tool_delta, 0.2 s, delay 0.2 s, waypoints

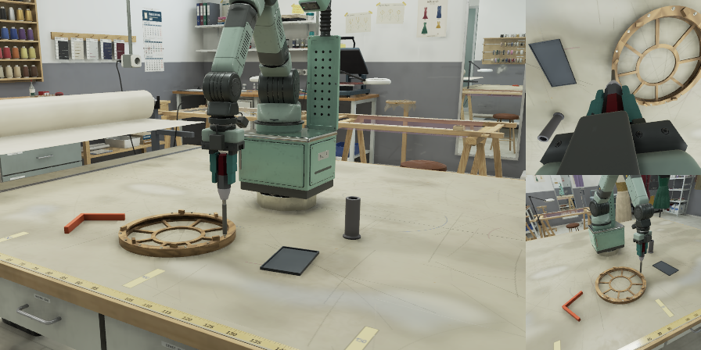R -98 287 1270, 0 100 0, -94 0 34, 32. Camera 465, 0 22 98, 100 0 0

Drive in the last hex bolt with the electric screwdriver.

R500500502500500500468
